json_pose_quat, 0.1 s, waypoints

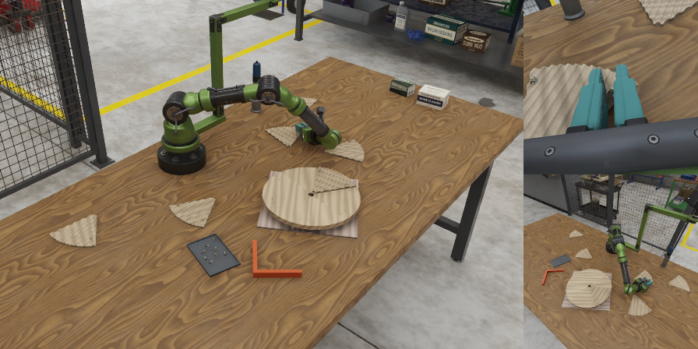R 188 440 28, -89 37 -28, 39 92 0, 13. Camera 1272 -1065 1079, -53 63 -57, 76 65 2
{"arm": {"position": [0.188, 0.440, 0.028], "rotation": [0.589, -0.157, -0.784, -0.120], "gripper": 0.013}}

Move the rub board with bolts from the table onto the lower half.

{"arm": {"position": [0.188, 0.440, 0.039], "rotation": [0.580, -0.140, -0.792, -0.128]}}
